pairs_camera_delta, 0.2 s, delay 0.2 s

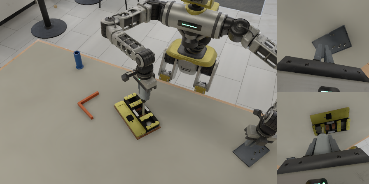R 25 11 1111, 0 68 73, -55 -61 57, 38. L 494 230 1108, -11 57 81, 98 17 2, 9. Base. Camera 1799, 0 -68 -74

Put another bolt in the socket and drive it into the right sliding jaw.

R: position x=+0 y=-1 z=-1 rotation rx=-0.1 ry=+0.1 rz=+0.0 grip=-10 | L: position x=+37 y=+34 z=+4 rotation rx=-7.4 ry=+8.9 rz=+0.9 grip=+1 | base forward=+0 left=+0 turn_left=+0.0
